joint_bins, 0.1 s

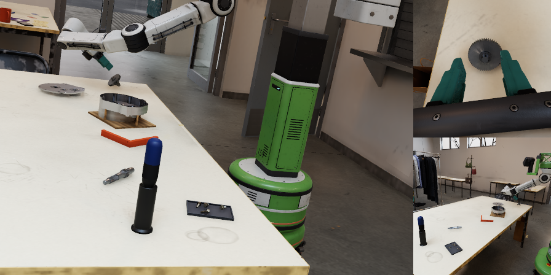R joints -11 58 80 57 -102 -106 -63, 705 -262 94, -74 -19 -65, -25 97 0, 50. Torso joints 416. Base. Camera 1095 2284 553, -33 -91 -27, -94 29 17

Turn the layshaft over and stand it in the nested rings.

140 129 128 100 125 121 146 135 128 128 128 128
